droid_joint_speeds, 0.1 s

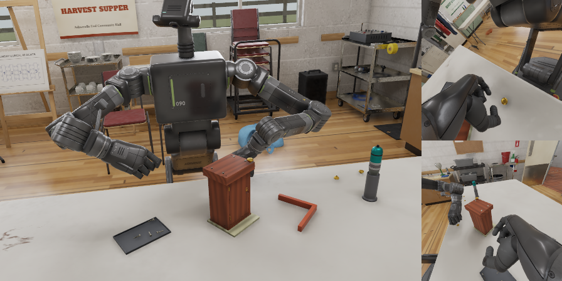R joints 74 39 -51 73 116 -91 -13, 490 -157 231, -56 32 -76, 50 86 0, 15, tips 17 26 106, 17 69 107, 6 43 74, -10 40 66, -22 39 59. L joints 42 53 -51 122 92 -78 -55, 301 143 48, 0 1 -100, 35 94 1, 15, tips 18 -26 106, 17 -68 108, 6 -44 74, -10 -40 66, -21 -39 60. Torso joints 249. Base. Camera 1331 -71 654, -91 10 -40, 13 99 -5

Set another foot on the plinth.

[0.00, 0.00, 0.00, 0.00, 0.00, 0.00, 0.00, 0.83, 0.000, 0.000, 0.000, 0.000, 0.000, 0.000, 0.000, 0.000, 0.000, 0.000, 0.000, 0.000, 0.000, 0.000, 0.000, -0.13, 0.00, -0.06, -0.05, -0.11, 0.10, -0.10, 0.85, 0.000, 0.000, 0.000, 0.000, 0.000, 0.000, 0.000, 0.000, 0.000, 0.000, 0.000, 0.000, 0.000, 0.000, 0.000, 0.001, 0.000, 0.000, 0.00]
